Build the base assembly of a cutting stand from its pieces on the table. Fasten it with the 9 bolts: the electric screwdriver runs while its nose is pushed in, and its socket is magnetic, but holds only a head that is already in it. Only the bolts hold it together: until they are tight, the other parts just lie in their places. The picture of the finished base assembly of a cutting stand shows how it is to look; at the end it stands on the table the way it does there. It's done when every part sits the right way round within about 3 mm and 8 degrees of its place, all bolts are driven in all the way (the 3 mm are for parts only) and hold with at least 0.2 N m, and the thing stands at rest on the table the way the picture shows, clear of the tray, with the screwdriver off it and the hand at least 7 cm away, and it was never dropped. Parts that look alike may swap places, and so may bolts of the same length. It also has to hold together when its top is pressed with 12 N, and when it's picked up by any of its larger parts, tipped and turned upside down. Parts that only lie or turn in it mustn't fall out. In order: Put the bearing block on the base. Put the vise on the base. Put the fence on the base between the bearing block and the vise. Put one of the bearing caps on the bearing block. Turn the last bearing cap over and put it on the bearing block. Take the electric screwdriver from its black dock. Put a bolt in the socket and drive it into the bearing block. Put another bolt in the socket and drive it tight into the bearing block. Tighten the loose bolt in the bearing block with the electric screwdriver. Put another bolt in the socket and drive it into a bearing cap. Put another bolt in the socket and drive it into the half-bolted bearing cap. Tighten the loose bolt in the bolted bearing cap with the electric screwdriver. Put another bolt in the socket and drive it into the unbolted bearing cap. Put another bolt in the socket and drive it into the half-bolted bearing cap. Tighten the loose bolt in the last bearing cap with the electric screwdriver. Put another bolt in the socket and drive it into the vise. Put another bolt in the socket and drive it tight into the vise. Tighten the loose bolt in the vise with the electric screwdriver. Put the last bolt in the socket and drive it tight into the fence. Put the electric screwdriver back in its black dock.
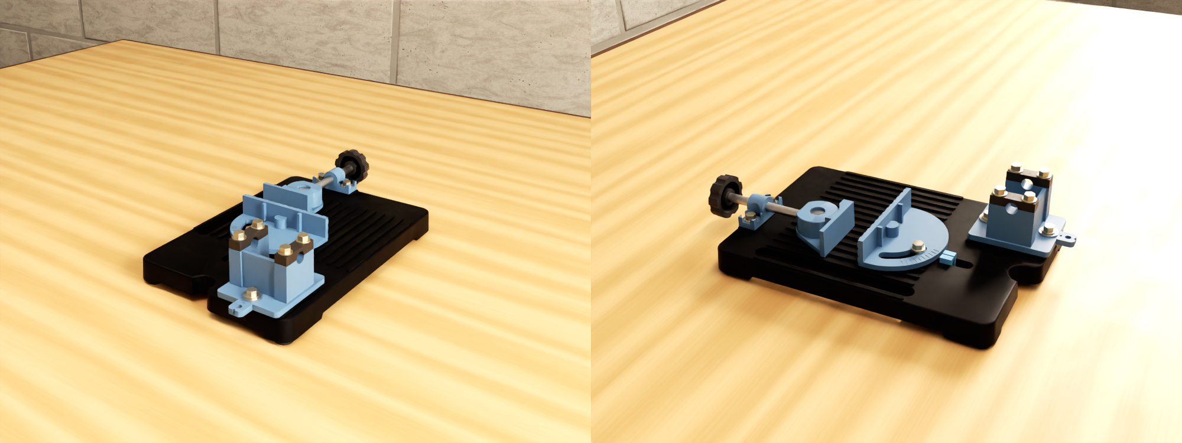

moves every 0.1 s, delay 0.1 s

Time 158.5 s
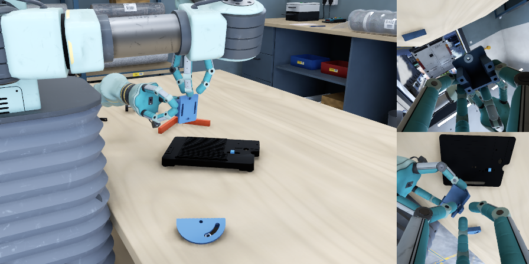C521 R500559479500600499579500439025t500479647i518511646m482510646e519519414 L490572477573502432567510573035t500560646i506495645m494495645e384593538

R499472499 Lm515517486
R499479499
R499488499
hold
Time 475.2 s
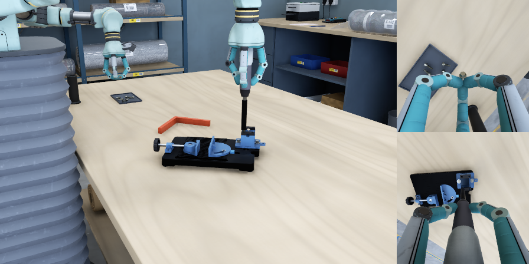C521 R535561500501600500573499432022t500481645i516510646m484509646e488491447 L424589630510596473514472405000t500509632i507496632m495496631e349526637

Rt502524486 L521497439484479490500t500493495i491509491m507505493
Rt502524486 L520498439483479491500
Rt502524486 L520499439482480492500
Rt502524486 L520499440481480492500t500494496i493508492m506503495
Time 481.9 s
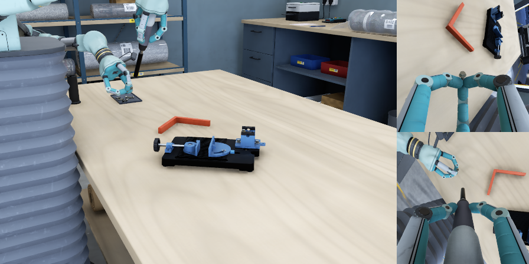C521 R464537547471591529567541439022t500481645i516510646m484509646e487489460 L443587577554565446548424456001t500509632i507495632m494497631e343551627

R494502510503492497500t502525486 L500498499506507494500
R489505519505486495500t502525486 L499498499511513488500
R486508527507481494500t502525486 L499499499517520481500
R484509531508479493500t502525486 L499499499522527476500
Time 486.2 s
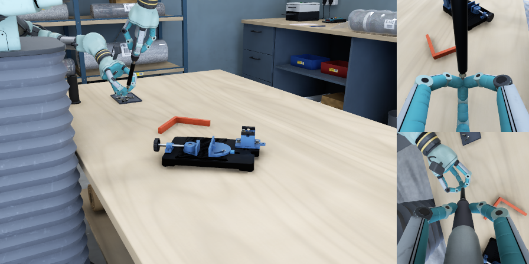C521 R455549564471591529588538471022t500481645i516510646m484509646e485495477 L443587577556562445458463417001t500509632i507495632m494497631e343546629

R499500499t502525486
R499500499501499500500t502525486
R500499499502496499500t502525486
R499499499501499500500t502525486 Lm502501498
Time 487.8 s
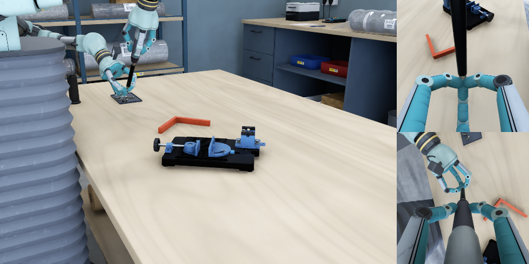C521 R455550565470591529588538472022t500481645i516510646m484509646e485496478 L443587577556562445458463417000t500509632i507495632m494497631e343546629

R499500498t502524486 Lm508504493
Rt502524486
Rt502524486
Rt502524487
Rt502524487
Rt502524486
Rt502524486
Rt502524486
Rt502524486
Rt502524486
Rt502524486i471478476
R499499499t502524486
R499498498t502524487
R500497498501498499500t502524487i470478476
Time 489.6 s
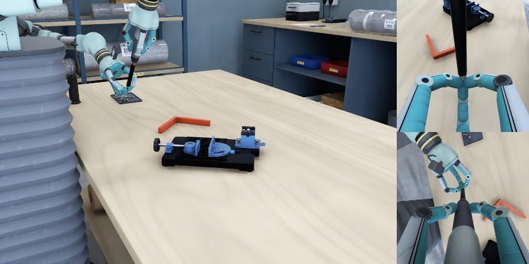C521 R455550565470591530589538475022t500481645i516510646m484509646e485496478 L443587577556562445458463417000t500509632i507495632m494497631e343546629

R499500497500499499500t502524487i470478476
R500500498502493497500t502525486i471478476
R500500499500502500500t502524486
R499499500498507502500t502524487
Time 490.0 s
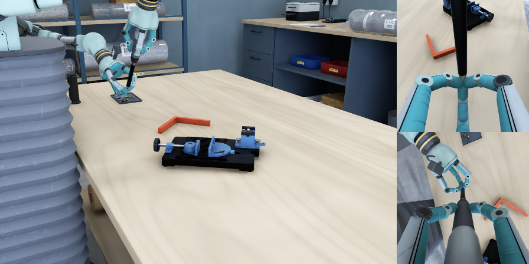C521 R455550565471591530589538473022t500481645i516510646m484509646e485496477 L443587577556562445458463417000t500509632i507496632m494497631e343546629

R498499499501498499500t502524487i470478476
R498499499503491497500t502524486i470478475 Li493509493
R498500499501496499500t502524486
R499501499499503501500t502525486i471478476 Lm509505493
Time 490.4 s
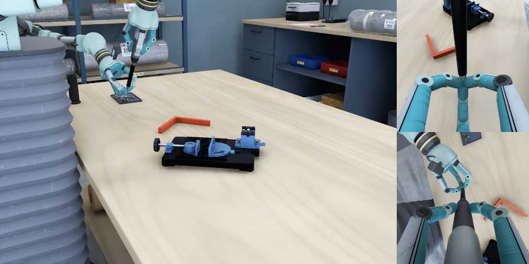C521 R455550565470591530589537474022t500481645i516510646m484509646e485496478 L443587577556562445458463417000t500509632i507495632m494497631e343546629

Rt502524486
Rt502524487
R499500498500501500500t502524487i470478476
Rt502524487
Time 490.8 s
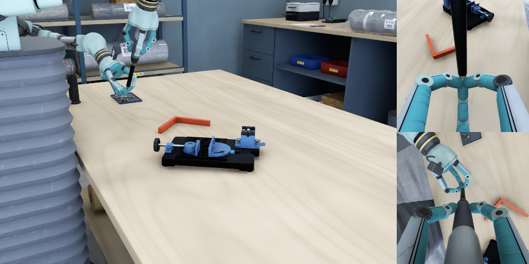C521 R455550565470591530588538472022t500481645i516510646m484509646e485496478 L443587577556562445458463417000t500509632i507496632m494497631e343546629

Rt502524487 Lm509505492
Rt502524487
Rt502524487
Rt502524487
Rt502524487
Rt502524487
Rt502524487
Rt502524487
Rt502524487
Rt502524487 Li493510493
R499499499t502524487
R500497498t502524487
R500495498t502524487
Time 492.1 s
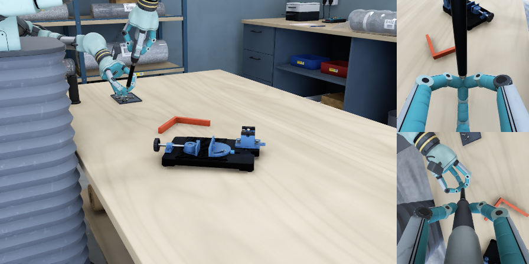C521 R455550565470591530588538471022t500481645i516510646m484509646e485496477 L443587577556562445458463417000t500509632i507496632m494497631e343546629

R501492497t502524487
R502491496t502525486
R502490496t502525486 Lm507504494
R502491496t502525486 Lt500495497i495506495m504502497
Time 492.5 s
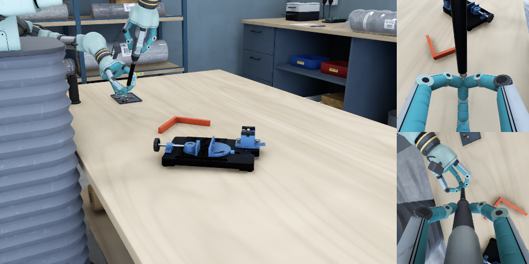C521 R456548564470591530588538471022t500481645i516510646m484509646e485495477 L444587577556562445458463417000t500509632i508497632m494497631e343546629

Rt502525486 Lt500498498i497503497m501500499
Rt502525486
Rt502525486 L499500499t500497498
Rt502525486
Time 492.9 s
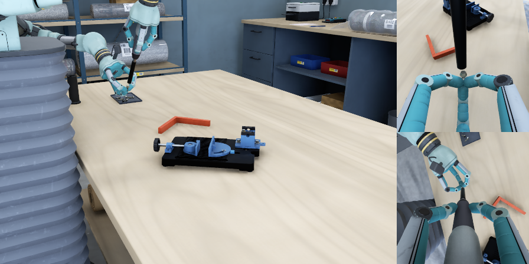C521 R456547564470591530588538471022t500481645i516510646m484509646e485494476 L443587577556562445458463417001t500510632i508496632m494497631e343546629

Rt502525486
Rt502525486
Rt502525486
Rt502525486
Rt502525486
Rt502525486
Rt502525486
Rt502525486
Rt502525486
Rt502525486
Rt502525486
Rt502525486
Rt502525486
Rt502525486
Rt502525486
R498500498t502525486
R498502498t502525486i471477476
R497503498t502525486
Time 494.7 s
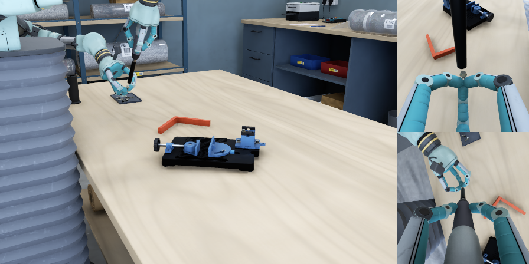C521 R456547564470591530588538471022t500481645i516510646m484509646e485494476 L443587577556562445458463417001t500509632i508496632m494497631e343546629

R497503499t502525486
R497502500t502524486
R498502500t502524486
Rt502525486
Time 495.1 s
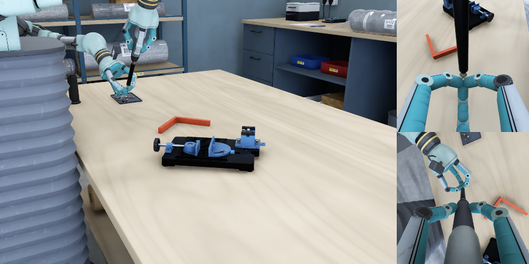C521 R455549564470591530588538471022t500481645i516510646m484509646e485496477 L443587577556562445458463417001t500509632i508496632m494497631e343546629

R499500499t502525486
R499499499501498499500t502525486
R499499499501496498500t502524486i471478476
R500498499500500500500t502524486
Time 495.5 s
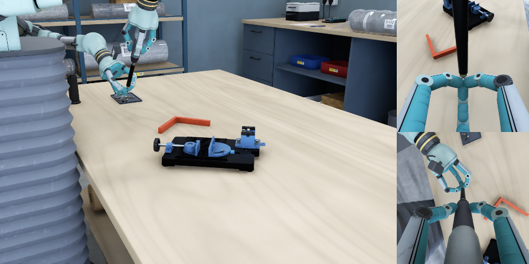C521 R455550564470591530588538472022t500481645i516510646m484509646e485496477 L443587577556562445458463417001t500509632i508496632m494497631e343546629

R499498499498506502500t502525486
R499498498499504502500t502525486i470478475
R498499498501496499500t502525486
R499499498501497499500t502525486i471478476
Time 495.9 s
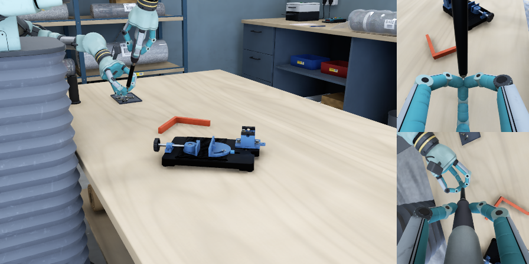C521 R455550564470591530587539469022t500481645i516510646m484509646e485496477 L443587577556562445458463417001t500509632i508496632m494497631e343546629

R500499498499503501500t502525486
R500498499500503501500t502525486 L499498499
R499497499502496498500t502525486
R499497499502495498500t502525486
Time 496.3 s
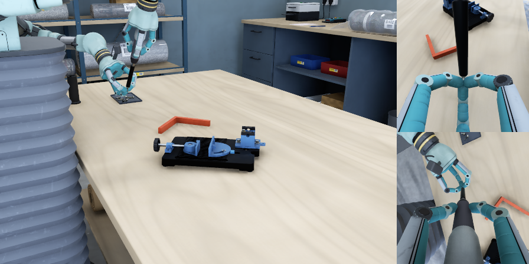C521 R455550564470591530587539469022t500481645i516510646m484509646e485497477 L443587577556562445458463417001t500509632i508496632m494497631e343546629

R499498498500500500500t502525486
R500498498499503501500t502525486
Rt502525486
Rt502524486
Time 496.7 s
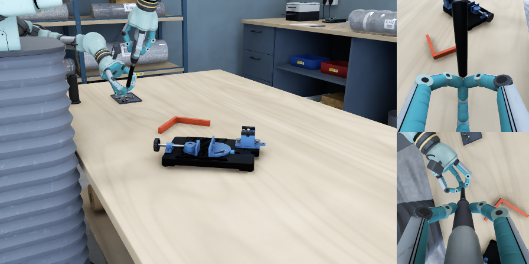C521 R455550565470591530588538472022t500481645i516510646m484509646e485497477 L443587577556562445458463417001t500509632i508496632m494497631e343546629

R499498498t502524486 Li496503498
Rt502525486
Rt502525486
Rt502525486
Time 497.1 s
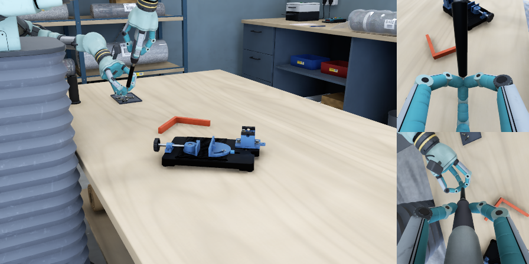C521 R455550565470591530588538471022t500481645i516510646m484509646e485497477 L443587577556562445458463417001t500510632i508496632m494497631e343546629

Rt502525486
Rt502525486
Rt502524486
Rt502525486
Rt502525486
Rt502525486
Rt502524486
Rt502525486
Rt502525486
Rt502525486
Rt502524486
Rt502524486
Rt502525486
Rt502525486i470478476
Rt502525486
Rt502524486
Rt502524486i471478476
Rt502525486
Rt502525486
Rt502525486m524486484 L500499498t500498498i498502498
Rt502524486 Lt500499500i499500500m501500500
Rt502525486 Lt500501500i501499500m499499500
Rt502525486 Lt500503500i502499500m498499500
Rt502525486 Lt500504500i504498500m496498500
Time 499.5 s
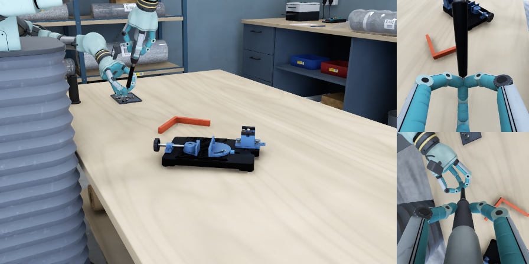C521 R455550564470591530588538471022t500481645i516510646m484509646e485497477 L443587577556562445458463417002t500510633i508496633m494497631e343546629

Rt502525486 Lt500506500i506497500m495497500
Rt502524486i470478476 Li505497500m494497501
Rt502524486 Lm496497501
Rt502524486 Lm497498501
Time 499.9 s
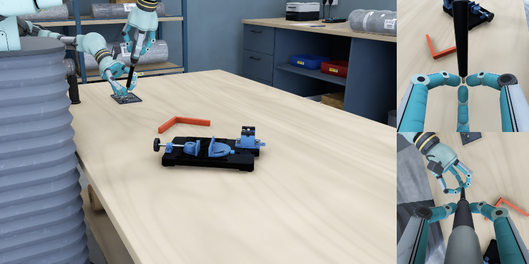C521 R455550564470591530588538471022t500481645i516510646m484509646e485496477 L443587577556562445458463417013t500516633i513493633m489494631e343546629

Rt502525486
R500497498t502525486 Lm499499501
R501493497t502524486
R503489495t502524487 L499498499
R506483493t502524486 L498497500
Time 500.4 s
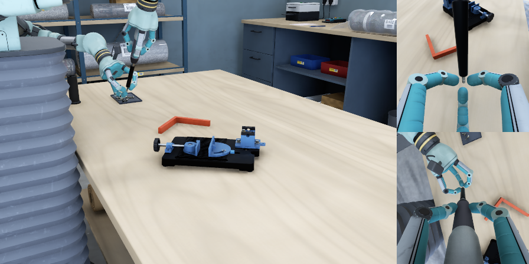C521 R455550564470591530588538471022t500481645i516510646m484509646e485496477 L443587577556562445458463417017t500517632i514492633m486492632e343546629

R510482489499501500500t502525486 L495494503i499500500
R515486485498502499500t502525486 L490488508t500497499i496502498m504502498
R522494480497503498500t502524486 L486484514500499501500t500494497i492504495m507504495
R533499474495504497500t502524487 L485486520502499504500t500492495i489506492m511506492
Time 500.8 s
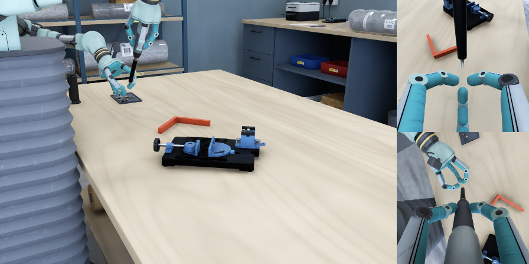C521 R458545561471591529588538470022t500481645i516510646m484509646e485493474 L442586578556562445458463417016t500516632i513492632m486492632e341545630

R541501468494505497500t502524486 L486492525503499509500t500493496i491505494m509505494
R547502463493506497500t502525486i470478475 L488498535506498516500t500496498i495503497m505503497
R549502461493506497500t502525486 L487503546508496522500t500504504i505496505m495497505
R550502461493506496500t502525486i470478476 L486504554511495526500i505496505
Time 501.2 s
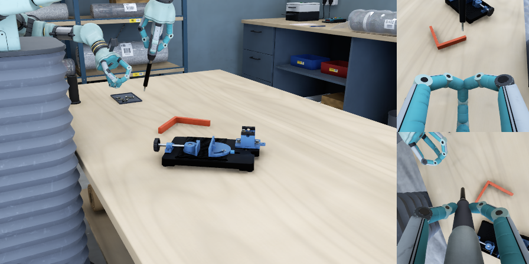C521 R472546551475594524587532462022t500481645i516510646m484509646e487490466 L437583588550569448463462415000t500509629i506497627m493496628e338537633

R549502461493506496500t502524486 L484505558512494528500
R548503462493506495500t502524486 L483506561513493528500
R548503462493506495500t502525486 L483507562514492528500
R548503462493506495500t502525486i470478475 L484508562516492527500
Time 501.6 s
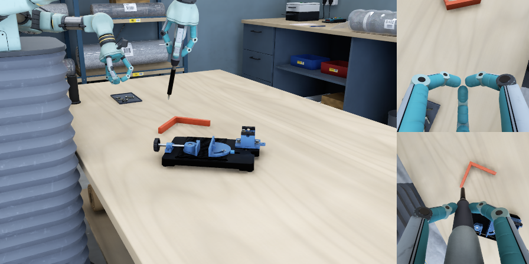C521 R493548535482597517585524452022t500481645i516510646m484509646e487488455 L430586612524590464485466407010t500513632i511493632m489493632e346528636

R549502461494507495500t502525486 L485508561517492527500
R550502461494507495500t502524486 L486508557517493525500
R550503461494507495500t502524487i470478476 L488509550515493521500
R549503461494506495500t502525486 L490514537512495516500
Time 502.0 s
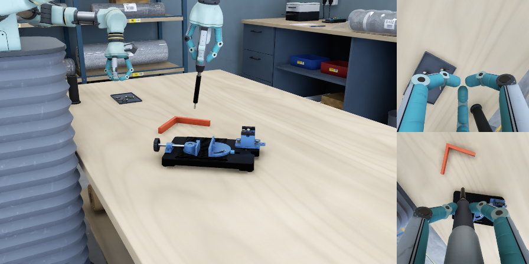C521 R511550522489599510581515444021t500481645i516510646m484509646e487486451 L424590635496598483502483402011t500513632i511493632m488493632e357524637

R549502461494506495500t502525486i470478475 L493521524509497510500
R548502462494506494500t502525486 L496529512
R545502464494506495500t502524486 L497532504503500502500
R539502469495506495500t502524487i470478476 L498527500
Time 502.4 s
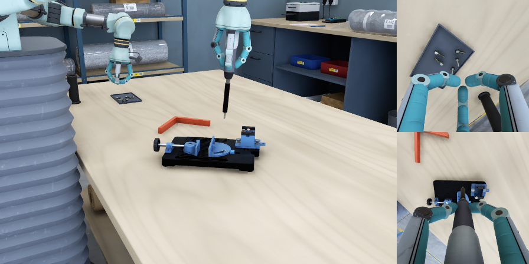C521 R530551508495600504577506437021t500481645i516510646m484509646e487487451 L421598644485598491508492401011t500513632i511493632m488493632e362526635

R530500475496505496500t502524486 L499517499
R519499484t502525486i470478475
R509499490498501498500t502525486
R503500495t502524486
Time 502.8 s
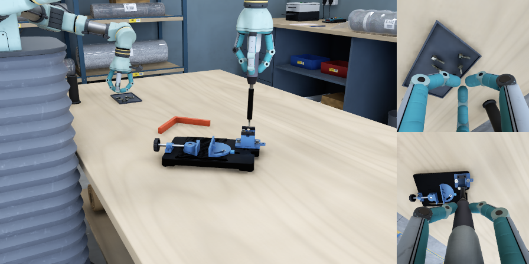C521 R540552500499600500574500433021t500481645i516510646m484509646e487488453 L421605644484598492508493401011t500513632i511493632m488493632e363529635

R500501498t502524486
R499502499t502524486 L499499499
R498502499t502524486
R498502499t502524486
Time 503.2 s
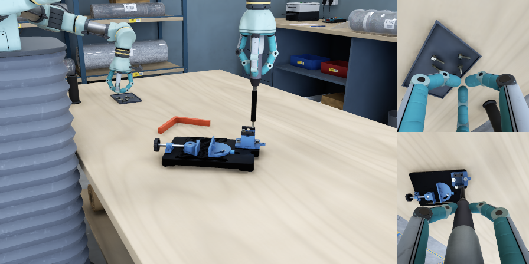C521 R541553499500600498574499432021t500481645i516510646m484509646e488488453 L421605644484598492508493401011t500513632i511493632m488493632e363529635

R498501498t502524486
Rt502524486
Rt502524486
Rt502524486
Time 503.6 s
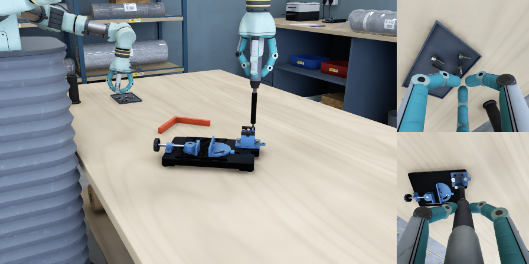C521 R541554499500600498574499432021t500481645i516510646m484509646e488489453 L421605644484598492508493401011t500513632i511493632m488493632e363529635

Rt502524486
Rt502524486
Rt502524486
Rt502524486
Rt502524486
Rt502524486
Rt502524486
Rt502524486
Rt502524486
Rt502524486
Rt502524486
Rt502524486
Rt502524486
Rt502524486
Rt502524486
Rt502524486
Rt502524486
Rt502524486
R498499499t502524486
R498500499t502524486
